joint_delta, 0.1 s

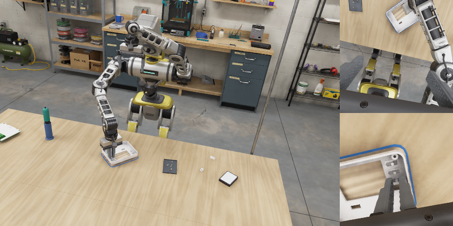R joints 81 6 -102 44 92 -74 -8, 575 -80 35, 0 0 -100, 72 -69 0, 11. L joints 133 -3 -89 49 127 -115 61, 403 -32 500, 0 -1 -100, 0 -100 1, 110. Torso joints 378. Base. Camera 1746 375 1036, -86 -11 -49, -18 98 9

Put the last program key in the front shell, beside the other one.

R523507488520520492509500 L503495501489500494495500 T497 B500500500
